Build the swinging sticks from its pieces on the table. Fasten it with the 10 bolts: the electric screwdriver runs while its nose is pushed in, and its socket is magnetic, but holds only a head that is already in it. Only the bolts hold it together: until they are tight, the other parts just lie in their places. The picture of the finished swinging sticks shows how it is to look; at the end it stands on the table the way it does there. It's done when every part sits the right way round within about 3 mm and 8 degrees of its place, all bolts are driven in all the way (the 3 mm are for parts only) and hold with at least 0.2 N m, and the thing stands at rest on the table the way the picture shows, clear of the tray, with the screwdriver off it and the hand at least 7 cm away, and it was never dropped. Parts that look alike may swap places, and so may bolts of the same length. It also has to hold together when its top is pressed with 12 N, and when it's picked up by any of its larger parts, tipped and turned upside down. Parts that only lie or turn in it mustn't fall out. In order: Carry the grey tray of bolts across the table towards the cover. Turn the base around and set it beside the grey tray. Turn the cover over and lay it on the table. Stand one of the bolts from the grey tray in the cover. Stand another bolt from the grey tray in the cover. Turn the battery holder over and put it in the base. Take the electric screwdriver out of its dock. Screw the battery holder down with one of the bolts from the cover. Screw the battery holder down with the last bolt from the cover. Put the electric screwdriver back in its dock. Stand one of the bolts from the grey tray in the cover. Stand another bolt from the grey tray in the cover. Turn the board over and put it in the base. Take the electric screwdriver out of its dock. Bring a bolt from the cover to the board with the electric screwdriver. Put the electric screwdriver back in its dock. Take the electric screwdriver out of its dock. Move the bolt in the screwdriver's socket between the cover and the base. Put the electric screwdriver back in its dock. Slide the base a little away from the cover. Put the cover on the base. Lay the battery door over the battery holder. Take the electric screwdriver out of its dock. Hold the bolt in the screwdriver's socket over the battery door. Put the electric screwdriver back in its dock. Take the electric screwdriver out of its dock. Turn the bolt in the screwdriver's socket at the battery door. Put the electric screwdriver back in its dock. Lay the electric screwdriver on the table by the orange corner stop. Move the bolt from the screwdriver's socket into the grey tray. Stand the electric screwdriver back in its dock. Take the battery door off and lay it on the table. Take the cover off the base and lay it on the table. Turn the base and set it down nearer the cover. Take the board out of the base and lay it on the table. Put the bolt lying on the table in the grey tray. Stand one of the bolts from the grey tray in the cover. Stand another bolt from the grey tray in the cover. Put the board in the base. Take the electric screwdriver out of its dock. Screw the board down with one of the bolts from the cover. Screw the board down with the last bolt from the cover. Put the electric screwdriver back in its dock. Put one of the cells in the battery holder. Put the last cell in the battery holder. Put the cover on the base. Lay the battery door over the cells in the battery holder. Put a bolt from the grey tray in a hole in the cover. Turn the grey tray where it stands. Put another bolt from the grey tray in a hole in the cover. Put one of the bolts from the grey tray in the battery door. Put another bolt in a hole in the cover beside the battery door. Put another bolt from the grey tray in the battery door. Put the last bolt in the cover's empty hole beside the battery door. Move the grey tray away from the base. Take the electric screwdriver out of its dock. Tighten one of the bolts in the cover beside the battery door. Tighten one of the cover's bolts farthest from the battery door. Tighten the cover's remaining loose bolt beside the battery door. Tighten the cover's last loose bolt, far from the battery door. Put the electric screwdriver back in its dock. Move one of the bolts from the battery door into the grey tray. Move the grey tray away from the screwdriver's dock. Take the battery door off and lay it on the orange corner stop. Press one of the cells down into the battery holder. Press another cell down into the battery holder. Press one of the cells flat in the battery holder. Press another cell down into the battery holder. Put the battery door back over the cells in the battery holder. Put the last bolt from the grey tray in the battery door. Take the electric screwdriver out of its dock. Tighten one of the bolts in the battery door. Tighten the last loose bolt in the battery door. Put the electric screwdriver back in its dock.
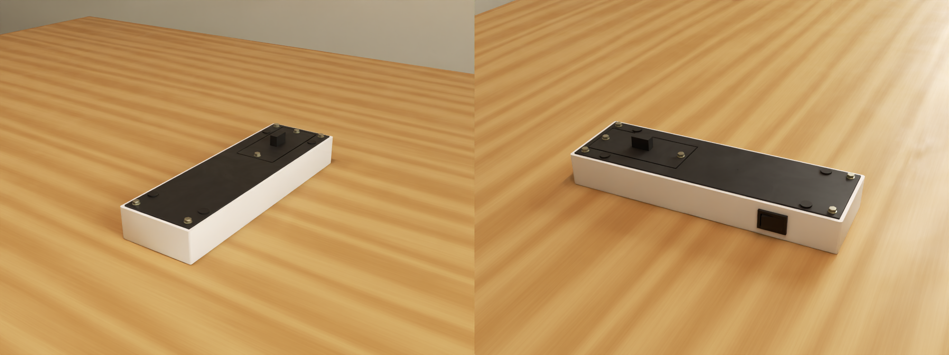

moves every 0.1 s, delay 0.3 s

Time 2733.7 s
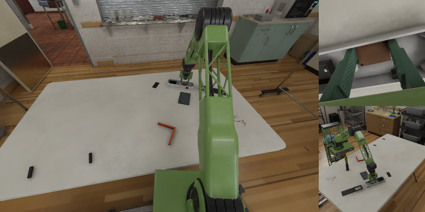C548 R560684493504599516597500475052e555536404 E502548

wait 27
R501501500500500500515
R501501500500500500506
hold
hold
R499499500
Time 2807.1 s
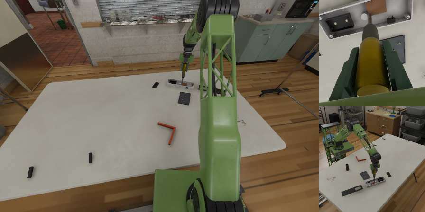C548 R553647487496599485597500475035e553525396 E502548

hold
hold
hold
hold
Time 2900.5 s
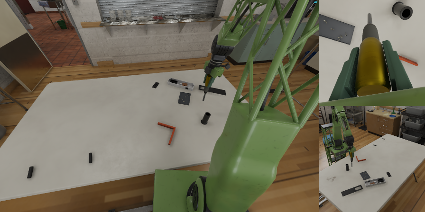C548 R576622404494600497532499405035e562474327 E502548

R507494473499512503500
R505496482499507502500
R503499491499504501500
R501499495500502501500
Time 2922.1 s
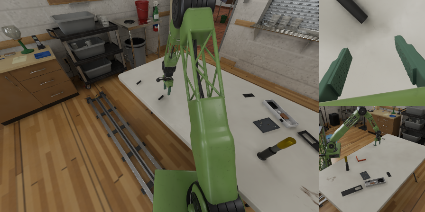C548 R516677454501600502462499592073e527519388 E502548

R515502502500502500500
R511501501
R507500501500501500500
R503500500
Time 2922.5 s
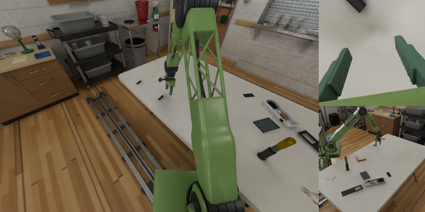C548 R521678455500600502464499593073e530519389 E502548

hold
hold
hold
hold
hold
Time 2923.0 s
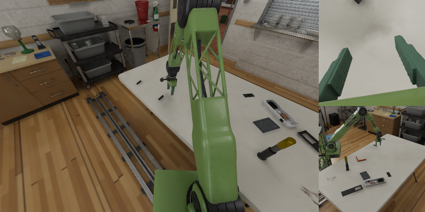C548 R523678455501600502465499594073e532519389 E502548

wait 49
R500500500501505501500
R499501499502512502500
R497500498502518504500
R495500499503523506500
R496499498503526507500
R495500497502526507500
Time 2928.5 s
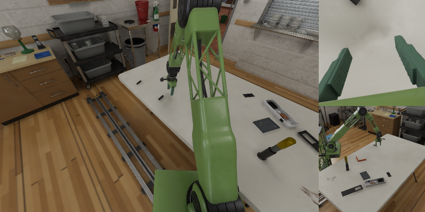C548 R523678455499600503474497596073e532519389 E502548

R495499498501526508500
R495499498501527509500
R496499497501527509500
R496499497500526509500
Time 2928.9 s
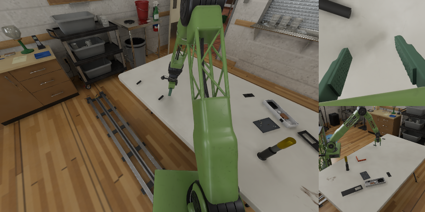C548 R521678454492599509512492599073e534517388 E502548

R496499497499525510500
R496499498499525511500
R495499498498525511500
R495498498497525512500
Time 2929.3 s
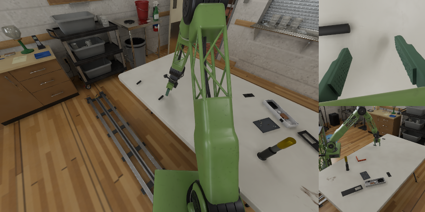C548 R519678453483597515552496585073e536515386 E502548

R495498497497525512500
R496499498496525512500
R495500498495525513500
R495500498495524513500
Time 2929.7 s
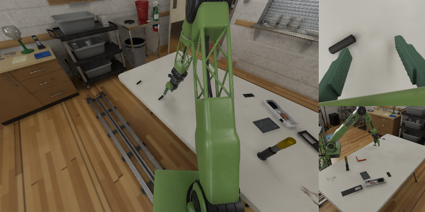C548 R517677452473594520580510559073e539514386 E502548

R495499498495523513500
R496499497494523514500
R496499497494523515500
R495499497493523515500
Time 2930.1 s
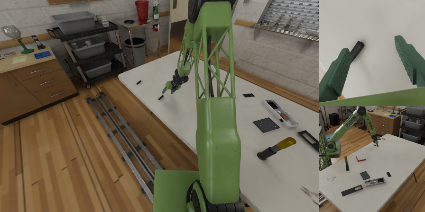C548 R515677451465590526593530523073e541514386 E502548

R495499497492522515500
R496499498492521515500
R496498498492521515500
R496498497491521516500
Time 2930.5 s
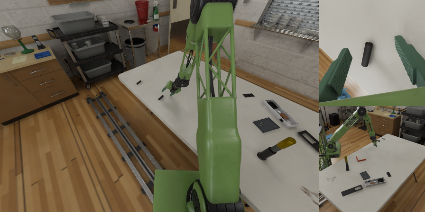C548 R513676450456584532585550486073e543515387 E502548

R496498497491520517500
R496498497490520517500
R495498497489519517500
R495498497489518517500
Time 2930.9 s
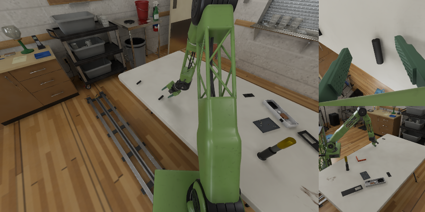C548 R511675449448577538561564454073e545516388 E502548

R496499497489518518500
R496499496489518518500
R496499497488517518500
R496498497488516519500
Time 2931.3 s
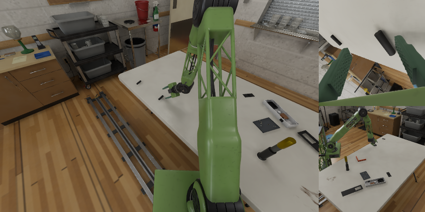C548 R509675448441568543526566430073e546519390 E502548

R496498496488515519500
R496498496487515519500
R496498497486515520500
R496498497486514520500
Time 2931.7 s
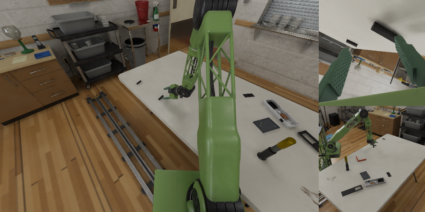C548 R507674446435559548487554417073e548522393 E502548

R496498497487512519500
R497498497488511517500
R498499498491508513500
R498499498494505509500
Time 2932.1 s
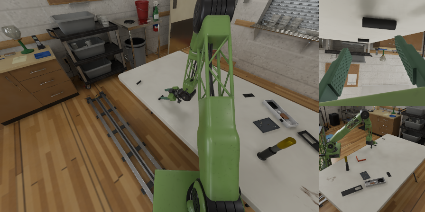C548 R506673445430549552455527415073e549526396 E502548

R499500499496503506500
hold
hold
hold
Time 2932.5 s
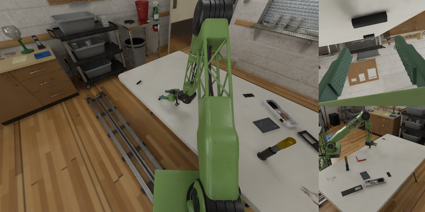C548 R505672444428542555441504420073e550529399 E502548

hold
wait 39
R497504501
R492513503
R491518504
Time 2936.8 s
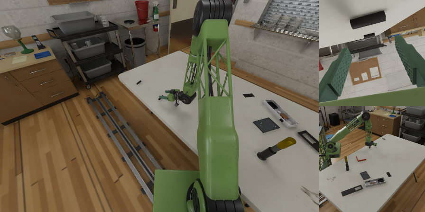C548 R505672444427541555440501420073e550530399 E502548

R494516503
R497512501
R499511501
R500509500
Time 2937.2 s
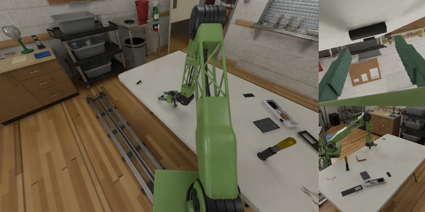C548 R502678445427541555440501420073e548534403 E502548

R501507500
R501505500
hold
hold
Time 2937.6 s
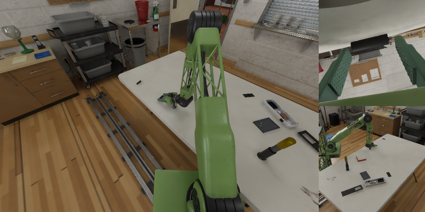C548 R501683445427541555440501420073e547539406 E502548

R500500500500500500479
hold
hold
hold
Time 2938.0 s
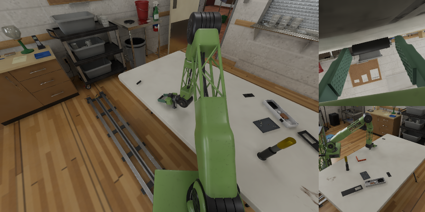C548 R502683445427541555440501420073e547540407 E502548

hold
R500500500500500500494
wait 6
R500494500
R500483501
R502475503501498497500
